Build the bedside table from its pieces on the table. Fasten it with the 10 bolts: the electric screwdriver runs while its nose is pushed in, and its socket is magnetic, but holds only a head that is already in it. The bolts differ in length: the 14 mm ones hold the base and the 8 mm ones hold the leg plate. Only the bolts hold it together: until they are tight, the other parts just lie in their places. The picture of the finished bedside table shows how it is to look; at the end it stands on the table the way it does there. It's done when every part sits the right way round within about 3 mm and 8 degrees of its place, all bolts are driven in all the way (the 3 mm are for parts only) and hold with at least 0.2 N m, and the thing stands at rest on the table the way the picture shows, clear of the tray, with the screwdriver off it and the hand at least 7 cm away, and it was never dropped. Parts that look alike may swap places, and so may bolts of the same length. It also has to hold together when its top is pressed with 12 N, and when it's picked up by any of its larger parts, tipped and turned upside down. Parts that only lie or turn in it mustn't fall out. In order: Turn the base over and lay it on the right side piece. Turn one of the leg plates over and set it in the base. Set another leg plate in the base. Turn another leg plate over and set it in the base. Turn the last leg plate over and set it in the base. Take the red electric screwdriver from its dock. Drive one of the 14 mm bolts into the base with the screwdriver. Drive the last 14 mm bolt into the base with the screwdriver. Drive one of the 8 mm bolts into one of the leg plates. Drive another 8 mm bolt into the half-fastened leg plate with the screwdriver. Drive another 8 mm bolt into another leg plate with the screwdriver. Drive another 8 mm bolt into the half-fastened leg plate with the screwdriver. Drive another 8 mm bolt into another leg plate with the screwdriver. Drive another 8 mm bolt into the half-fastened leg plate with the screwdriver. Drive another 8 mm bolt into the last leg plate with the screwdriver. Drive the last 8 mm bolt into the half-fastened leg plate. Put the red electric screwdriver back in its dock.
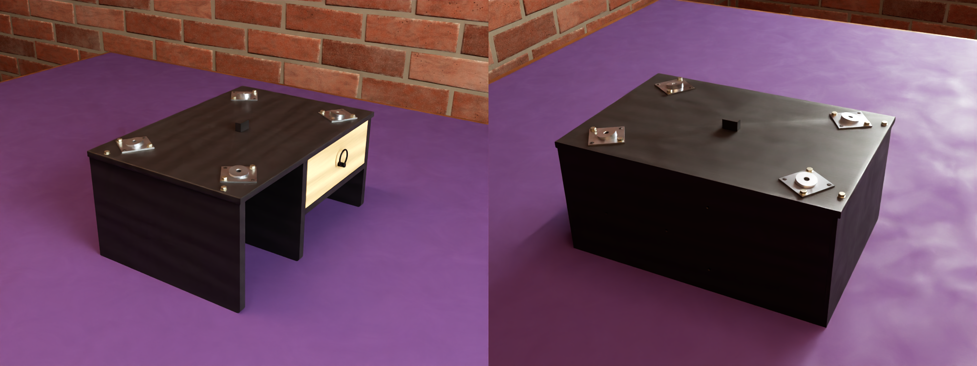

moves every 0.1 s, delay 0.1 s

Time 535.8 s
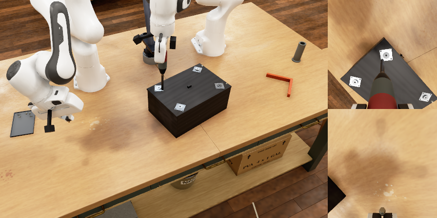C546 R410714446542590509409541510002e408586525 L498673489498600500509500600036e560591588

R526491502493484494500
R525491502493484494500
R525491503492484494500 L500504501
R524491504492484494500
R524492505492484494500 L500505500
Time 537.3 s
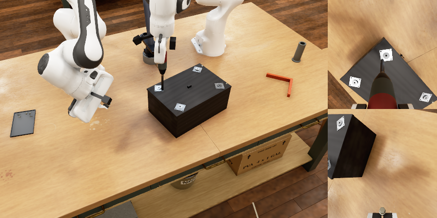C546 R448700452560579515460545420002e421586538 L497673489498600500509500600035e560591588

R522492504490486494500
R522492502490486494500
R522492502490486493500
R521492502490486493500
R519493503491487494500
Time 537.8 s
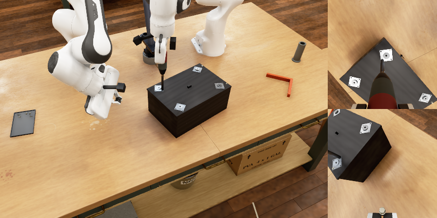C546 R459697454564575516485534407002e421586540 L498673489498600500509500600035e560591588

R516494502493490495500
R511495502495494496500
R506497501497496497500
hold
L500504500
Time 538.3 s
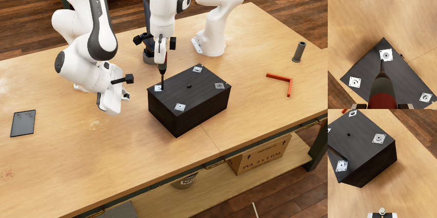C546 R466694455568571519503522403002e421586540 L498673489498600500509500600035e560591588

hold
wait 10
R501500501 L501503500
R505500502 L501500500
R510500505 L501496501
R518500509e508501510 L500490500
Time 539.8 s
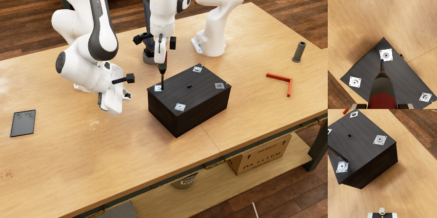C546 R468694456568571519503523403002e421586541 L498673489498600500509500600035e560591588

R525499513 L501483497500498501500
R529499514 L504475489502492504500
R527499512 L508475481503487507500
R520500509499500500500 L510479476505485508500
R511500505 L509482475505484509500
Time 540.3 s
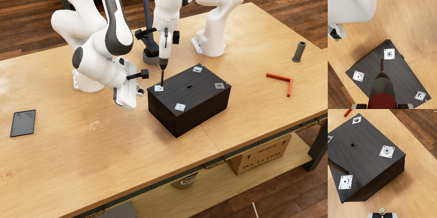C546 R481694462567571518503522403002e424586546 L500662483490599503494496600035e561592586

R505500503 L508484475506484509500
L508483475506484509500
L509483475507484508500
L509482475507484508500
L509482474507484508500
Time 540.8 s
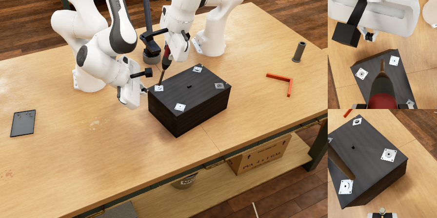C546 R482694462568571518503522402002e424586546 L505654470473596509466482592035e563596576

L508482474508485508500
L508483475509485508500
L508484475509485508500
L509485475510485507500
L506489478509487507500
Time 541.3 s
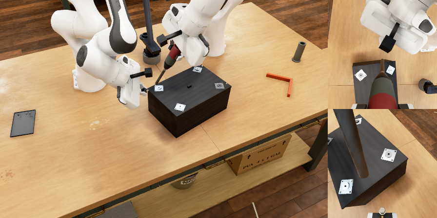C546 R482694462568572518503522402002e424586546 L509645457457589514446462575035e566605564

L499500485507490505500
L493509492504494503500
L492511498502498502500
L495507500
L498502501
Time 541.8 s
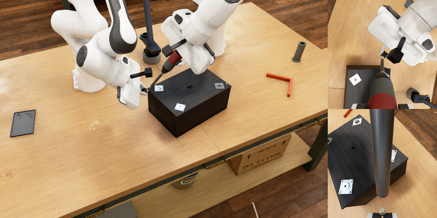C546 R482694462568571518503522402002e424586546 L507648453451586516441454567035e566610559

L499500501500500500500
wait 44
L499500500
L496505501
L493512503e491497504
L492514503
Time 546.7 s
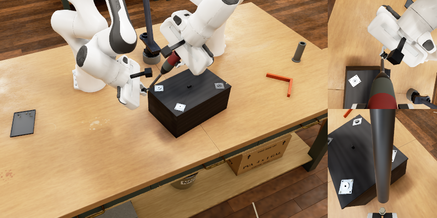C546 R482694462568571518503522402002e424586546 L506649453451586516441454567035e565610559

L495509502e491497505
hold
hold
hold
hold
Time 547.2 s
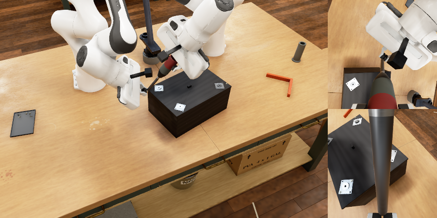C546 R482694462568571518503522402002e424586546 L504654454451586516441454567035e562609561

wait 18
L500500500
L499501501
L498502501499501500500
L498501501496507502500
R500499500 L499500501492515503500
L499501501487523506500
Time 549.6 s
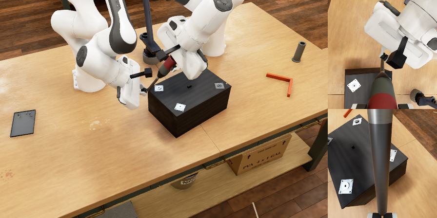C546 R482694462568571518503522402002e424586546 L504654454451586516447456573035e562608561

L500501501483529507500
L500501501482532507500
L499501501482532507500
L499501501482532506500
L500500501482532507500
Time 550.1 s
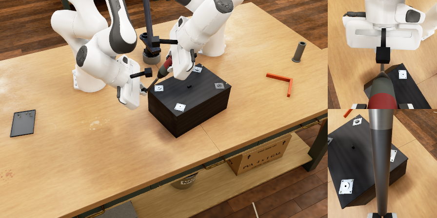C546 R482693462568571518503522402002e424586546 L503655455450585517506484598035e564609560

L501500500482532507500
L501500500482532507500
L500499501483530506500
R500500500 L500499501484528506500
L500499500486524505500
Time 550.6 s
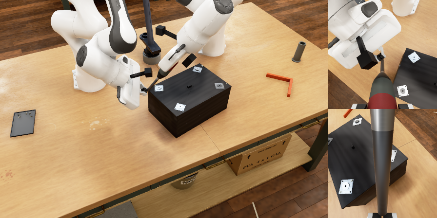C546 R482693462568571518503522402002e424586546 L504655455451585518558517579035e566610559

L500500500489520504500
L500500500492514503500
L501500500495509503500
L500500500497505502500
hold
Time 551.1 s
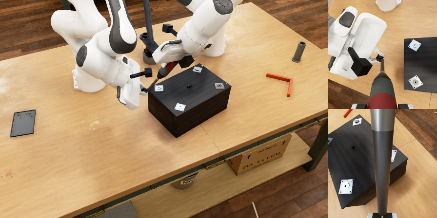C546 R482694462568571518503522402002e424586546 L504655455451585519574530560035e567610559

L499499500500500500500
hold
hold
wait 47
R500500500500500500514
R500500500500500500511
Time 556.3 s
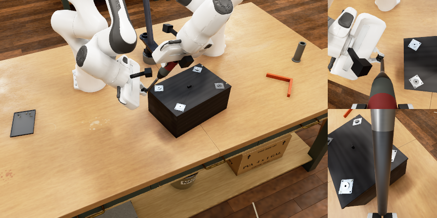C546 R482694462568571518503522402002e424586546 L504655455451585519575530560035e567610559

hold
hold
hold
R498499500
R494497499
R486494497501501501500
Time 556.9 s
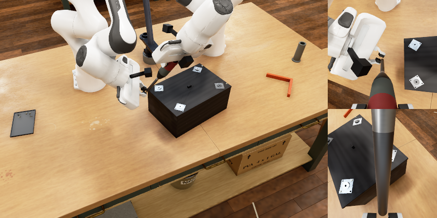C546 R482693462568571518503522402013e424586547 L503655455451585519574530560035e567610559

R478494495502502502500
R467500493503504505500 L502497500500499499500
R458508492504507508500 L504495500500498498500
R452514490505509510500e502500495 L504497501501496496500
R451517488505509511503 L504501502502493494500
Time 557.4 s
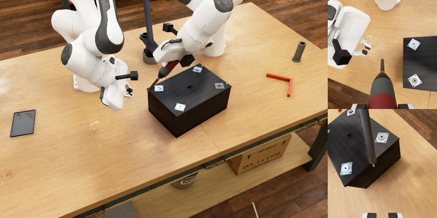C546 R463695459562577516491527404013e425586548 L505654455453586518573527562035e567610560

R451518486505509511500 L503505503503489491500
R450518484504510511500 L504507504503487490500
R450517483504510510500 L504509504503486489500
R450515483504509510500 L504508504502486489500
R448514485503508509500 L504507505501486489500
